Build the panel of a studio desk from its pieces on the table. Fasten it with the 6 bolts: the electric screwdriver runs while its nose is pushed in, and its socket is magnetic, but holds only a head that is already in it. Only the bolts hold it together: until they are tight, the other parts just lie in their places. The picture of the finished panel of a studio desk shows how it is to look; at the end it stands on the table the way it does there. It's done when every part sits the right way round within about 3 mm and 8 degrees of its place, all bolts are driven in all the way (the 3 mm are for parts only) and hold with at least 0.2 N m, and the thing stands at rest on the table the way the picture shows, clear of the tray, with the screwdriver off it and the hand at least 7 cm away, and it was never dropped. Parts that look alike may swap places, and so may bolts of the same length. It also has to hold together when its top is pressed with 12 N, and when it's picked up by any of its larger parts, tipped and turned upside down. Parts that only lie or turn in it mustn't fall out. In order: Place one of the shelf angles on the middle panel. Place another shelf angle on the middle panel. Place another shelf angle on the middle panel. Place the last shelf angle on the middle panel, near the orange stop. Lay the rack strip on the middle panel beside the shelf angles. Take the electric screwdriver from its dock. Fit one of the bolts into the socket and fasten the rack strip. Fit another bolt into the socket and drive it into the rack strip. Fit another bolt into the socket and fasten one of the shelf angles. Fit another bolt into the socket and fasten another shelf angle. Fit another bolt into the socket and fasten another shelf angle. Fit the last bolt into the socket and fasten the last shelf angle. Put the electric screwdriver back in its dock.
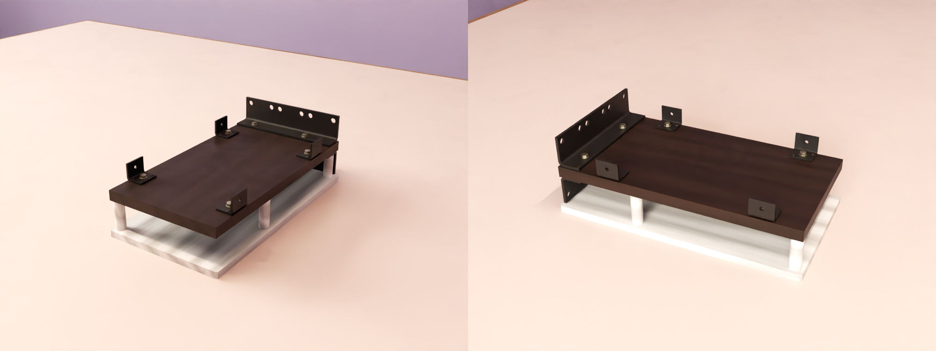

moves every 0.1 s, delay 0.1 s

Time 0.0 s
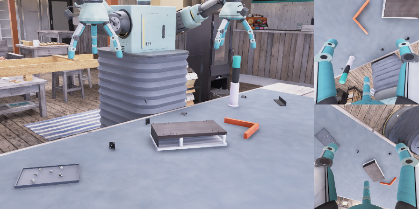C515 R452520497500600500574500567142t500418647i571541647m429541647e401438541 L568516545500600501426500433142t500582647i571459647m429459647e592461611

R500498502 L500499502
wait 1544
R500499501
R499499501
R496499500
R491500498499499499500
R486501497499498498500e486511500
R481503495499498497500
R478505495500497496500e477520501
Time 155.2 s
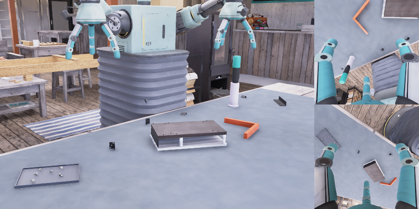C515 R449520496501600500573499568142t500418647i571541647m429541647e399440542 L568516545500600501426500433142t500582647i571459647m429459647e592461611

R474508494500496496500e476523501
R473512494500495496500e473528501
R473516493500493496500e473532500
R475520494500492495500e473537498
R477525494500490495500e475542496
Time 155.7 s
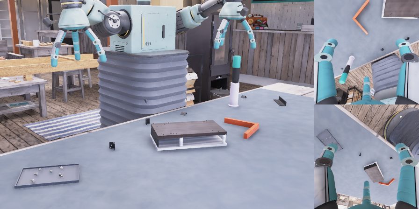C515 R438525492508600500569494573142t500418647i571541647m429541647e387451543 L568516545500600501426500433142t500582647i571459647m429459647e592461611

R481529495501488495500e477546494
R486534495501486495500e482549490
R493537495501484495500e487551487
R500539495501482495500e492552484
R508539495501479496500e499553480
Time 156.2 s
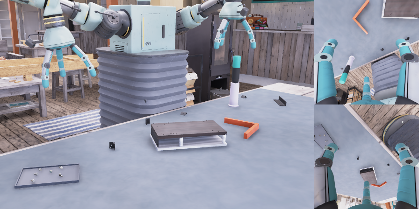C515 R431539489517598504553488584142t500418647i571541647m429541647e376471542 L568516545500600501426500433142t500582647i571459647m429459647e592461611

R516537494500477496500e505551477
R523535494499476497500e512548474
R528531493498475498500
R532527492497473499500
R535521491496473500500
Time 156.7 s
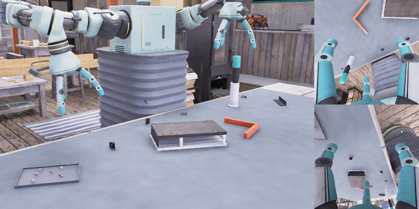C515 R438556486520597511519485597142t500418647i571541647m429541647e378492532 L568516545500600501426500433142t500582647i571459647m429459647e592462611

R537516490496473501500e531526469
R537510489495474502500e534519470
R536504488494474503500e535510472 Le499500498
R534501488493476504500
R532496488493477505500e534502476
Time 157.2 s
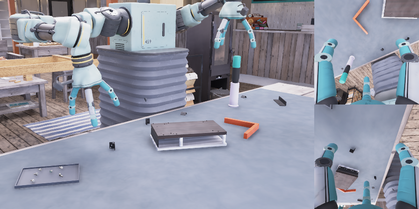C515 R453564481514598512479491597142t500418647i571541647m429541647e391502520 L568515545500600501426500433142t500582647i571459647m429459647e593460611

R531488486492478505500
R524490489493482504500e528492483
R520492491494484504500 Le498504498
R516491492494487504500e521492488
R513492494495490504500
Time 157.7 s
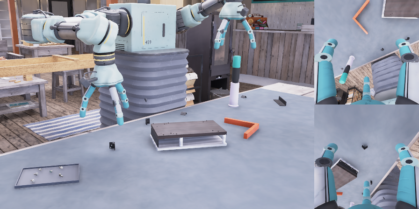C515 R466562475505600505450498586142t500418647i571541647m429541647e404501511 L568516545500600501426500433142t500582647i571459647m429459647e593460611

R509490495496493502500
R506495498498496501500
R502497500499498501500
R501498501
hold
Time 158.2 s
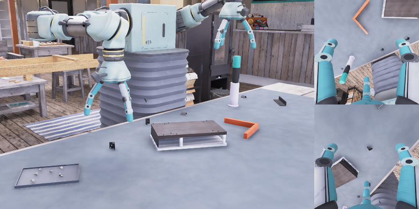C515 R469560472500600500441500580142t500418647i571541647m429541647e408499509 L568516545500600501426500433142t500582647i571459647m429459647e593460611

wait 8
Rt500502500i499499500m501499500
R500499501t500503501i496498502m504498502 L502499505
R500502502t500510503i487492504m513492504 L504499510
R500505502t500518504i476486505m524486505 L510499521
R501508502t500526504i466481504m534481504 L515499532
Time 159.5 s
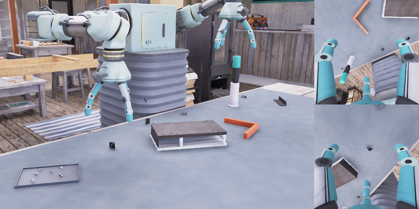C515 R469560472500600500440500580138t500422648i567538648m433538648e409500509 L569516546500600501426500433142t500582647i571459647m429459647e593460612

R501509502t500521502i473485501m527485501 L521499543
R501510502t500518499i477487497m523487497 L524498549
R500510502t500509497i489494496m511494496 L526499552
R500511501t500482495i515508495m485508495 L525500553
R500511501t500486497 L524502554
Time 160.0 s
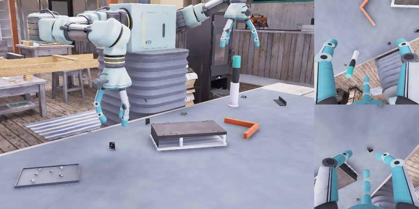C515 R470565473500600500440500580059t500453650i528517650m472517650e409501509 L578516563500600500426500433142t500582647i571459647m429459647e604460629

R500512501t500494498i511506498m489506498 L523501554
R499511501t500509499i495497498m505497498 L523501554
R499511502t500516499i478487496m522487496 L523500554
R499510502t500521498i471484492m529484492 L524500554
R500510501t500527494i469482482m531482482 L525499553
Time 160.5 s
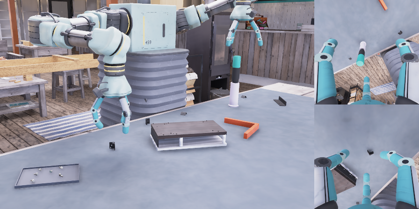C515 R470571473500600500440500580073t500448647i535520646m464520646e409503509 L589517587500600500426500433142t500582647i571459647m429459647e612462653

R500511501t500520495i482490482m518490482 L525499552500500500500
R500511501t500518492i489494485m511494485 L525500552
R500511501t500507496i500500495m500500495 L523501551
R500511500t500501495i508505502m492505502 L522500548
R500510500t500493496i515509506m485509506 L517500539
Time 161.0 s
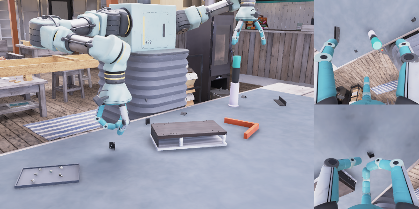C515 R470576473500600500440500580008t500480639i507504626m493503626e410506509 L600517610500600500426499433142t500582647i571459647m429459647e613467679

R500507501t500493496i515509506m485509506 L511500527
R500504502 L506500515
Rt500498498 L502500507
hold
Rt500500499 L499499501
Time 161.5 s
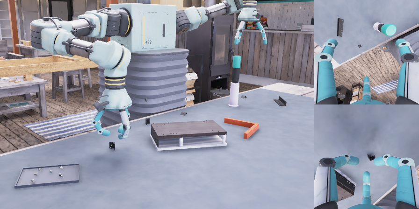C515 R470580473500600500441500580038t500472634i523513633m477513632e410507508 L605518621499600500426499433142t500582647i571459647m429459647e611471691

hold
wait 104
R500501501t500506500i496497500m504498500
R500506501
R499512502t500511500i490494500m510495500
R499516502500501499500t500501499i497499499m502499499
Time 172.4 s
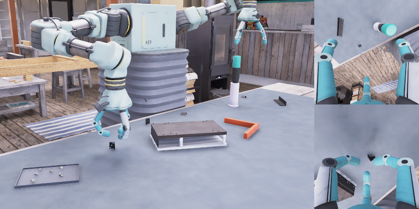C515 R470580473500600500440500580032t500476633i521512633m479512632e410507508 L605518621500600500426500433142t500582647i571459647m429459647e611471691

R499516501t500502498i494497497m505497497
R500514500t500505496i492496494m508495494
R500510502500500500500i492495495
R499505506m506496497
R498501510t500503499i496498499m504498499
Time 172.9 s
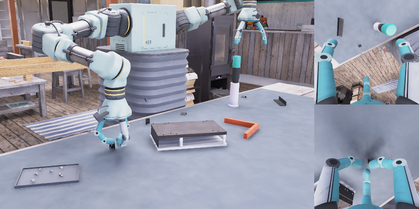C515 R470588473501600500441500581011t500485629i511506628m489507628e411510508 L605518621500600500426500433142t500582647i571459647m429459647e611471691

R497499513t500503500
R498499512t500503500i498499500m502499500
R499500511t500497504i506503505m494503506
R499501508t500496505i507504506m494503506
R499501505t500496504i507504506
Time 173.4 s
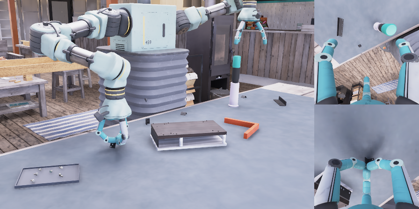C515 R469588477501600500441500581005t500488630i508505628m492505628e409510509 L605518622500600500426500433142t500582647i571459647m429459647e611471691

R499499503500500501500t500495501i506503502m495503502
R499498503500500502500i503502500
R499497503499500504500t500494499i504503499m494503500
R498497504499500504500i504502500m495503500
R498497503499500504500t500497500i503502500
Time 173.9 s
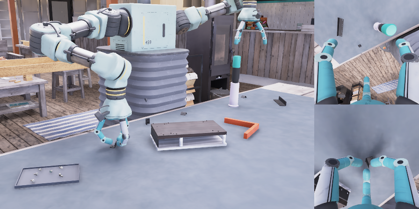C515 R469589479498600500441499581023t500480633i517510633m484509633e409510509 L605518621500600500426500433142t500582647i571459647m429459647e611471690

hold
hold
hold
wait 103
R500500501500502499500
R500502501500507498500
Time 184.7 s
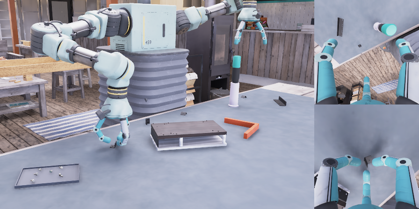C515 R468588479495600499441497581030t500477633i520512633m480511633e410510509 L605518621500600500426500433142t500582647i571459647m429459647e611471691

R501503501500511496500
R501504501500513495500
R501504501500512496500
hold
hold
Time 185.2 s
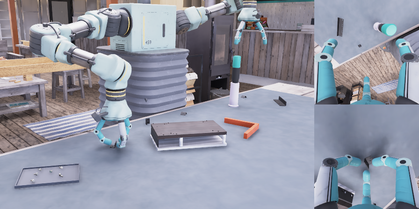C515 R469590479500600500454500589030t500477633i520512633m480511633e408511510 L605518621500600500426500433142t500582647i571459647m429459647e611471691

hold
hold
Rt500506500i495497500m505497500
hold
Rt500506500m505497500
Rt500504500i495497500m505497500
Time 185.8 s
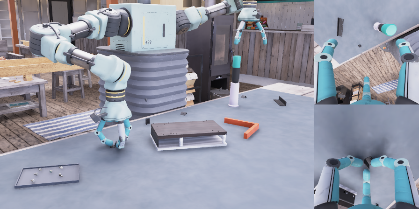C515 R469590479500600500456500590021t500482633i516509633m484509633e408511510 L605518621500600500426500433142t500582647i571459647m429459647e611471691

Rt500503500i495497500m505497500
Rt500504500i495497500m505497500
Rt500504499i495497499m505497499
Rt500505500i495497500m505497500
Rt500505500i495497500m505497500
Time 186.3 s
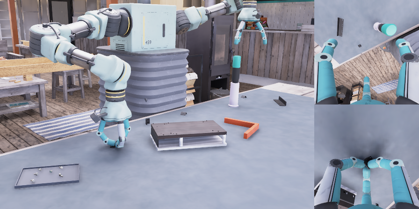C515 R469590479500600500456500590006t500488633i509506633m490505633e408511510 L605518621500600500426500433142t500582647i571459647m429459647e611471691

Rt500505500i500500499m501500500
Rt500501498i497498497m504499497
Rt500503496i493496494m507497494
Rt500504495i489494492m509495492
Ri490495493
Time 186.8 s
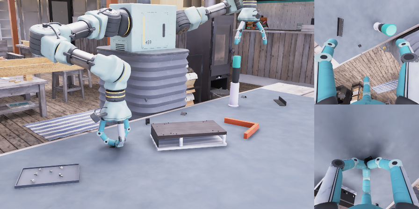C515 R469590479500600500456500590001t500491632i508505632m493503632e408511510 L605518621500600500426500433142t500582647i571459647m429459647e611471691

Rt500505497i490494493m509497494
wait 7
Rm509498494
hold
hold
hold
hold
hold
hold
Rm510498494
hold
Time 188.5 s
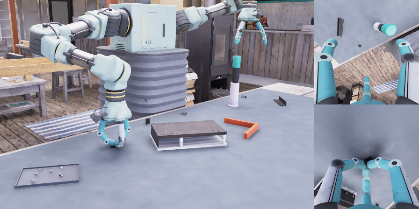C515 R469590479500600500456500590001t500491632i508505633m493503632e408511510 L605518621500600500426500433142t500582647i571459647m429459647e611471691

Rm509496493
Rt500505496
hold
hold
Ri489495493
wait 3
